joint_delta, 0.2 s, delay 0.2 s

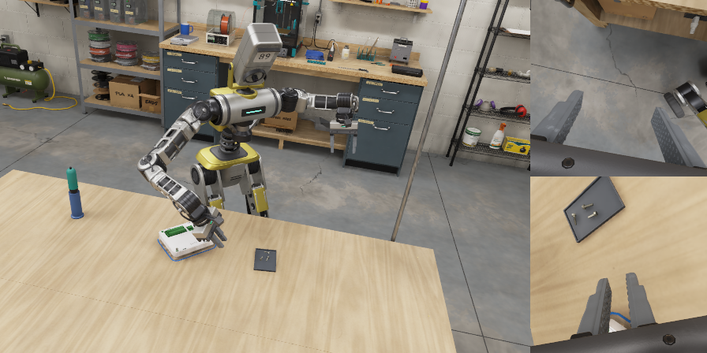R joints 34 56 -27 79 91 -84 -29, 482 -349 88, 15 52 -84, 58 -74 -35, 18. L joints 77 69 -55 125 89 -104 6, 380 281 265, 21 0 -98, -73 -67 -15, 77. Torso joints 384. Base. Camera 1504 -976 1036, -69 53 -49, 57 82 9

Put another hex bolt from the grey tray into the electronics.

R602422411477389451252500 B500500500
